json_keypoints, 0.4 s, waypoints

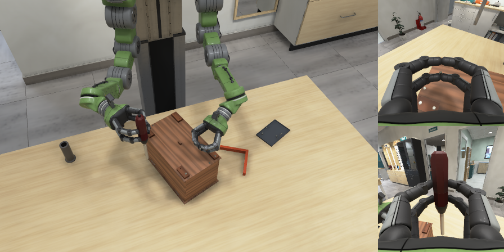R 679 -276 1197, 87 50 7, 50 -87 -3, 23, tips 18 -20 145, 18 19 145, -18 19 145, -18 -20 145. L 688 -79 1020, 49 -79 -37, -84 -54 4, 0, tips 18 7 130, 18 -6 129, -18 -7 130, -18 7 130. Base. Camera 1341 -361 1988, -61 23 -76, 34 94 0
{"right": {"points": [574.9, -335.8, 1188.4, 668.1, -257.8, 1197.2, 689.4, -294.7, 1196.0], "thumb": [18.3, -20.1, 145.1], "index": [18.4, 18.5, 145.3], "middle": [-18.4, 19.0, 145.4], "ring": [-18.4, -19.7, 145.2]}, "left": {"points": [628.9, 16.1, 1064.5, 679.5, -83.9, 1020.6, 696.3, -73.1, 1019.7], "thumb": [18.4, 7.0, 129.8], "index": [18.4, -5.9, 129.3], "middle": [-18.4, -7.0, 129.6], "ring": [-18.4, 6.6, 129.7]}, "base": [0.0, 0.0, 0.000]}

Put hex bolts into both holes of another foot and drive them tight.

{"right": {"points": [575.2, -336.7, 1188.7, 671.5, -264.2, 1197.5, 685.8, -288.7, 1196.7], "thumb": [17.9, 2.8, 135.1], "index": [17.4, -15.5, 127.3], "middle": [-19.4, -15.0, 127.4], "ring": [-19.4, 14.3, 127.2]}, "left": {"points": [644.4, -49.8, 1028.1, 695.5, -157.4, 1010.1, 712.8, -147.3, 1009.9], "thumb": [18.4, 6.3, 129.2], "index": [18.4, -4.7, 128.5], "middle": [-18.4, -6.1, 128.1], "ring": [-18.4, 5.0, 128.9]}, "base": [-0.4, 0.0, 0.000]}
